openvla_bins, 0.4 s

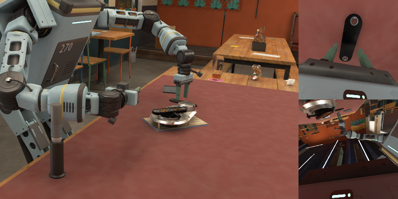R -62 -38 1299, 32 -25 91, -95 -15 29, 35. L 169 -15 1814, -6 96 28, -62 19 -76, 62. Base. Camera 532, 6 -96 -29

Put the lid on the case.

128 128 128 128 128 128 82 128 129 128 128 128 128 144 128 128 128
